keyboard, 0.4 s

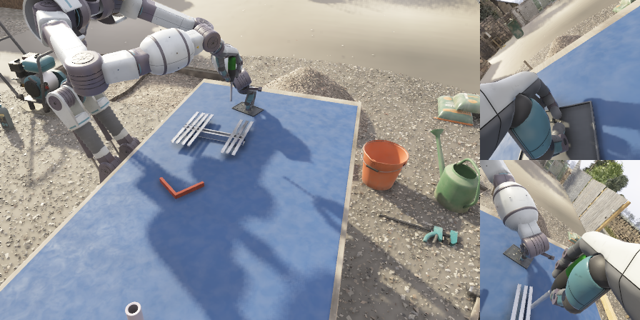R -30 640 1487, 16 98 9, 59 -17 79, 21, tips 22 38 153, 34 78 155, 8 81 154. L 70 963 1797, 1 100 4, -27 4 -96, 0, tips 24 -43 134, 27 -73 136, 9 -54 93. Base. Camera 968, 1 59 81, 100 -2 0

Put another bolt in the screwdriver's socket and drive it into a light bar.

R> x15 thumb 0 1 0 L> f2
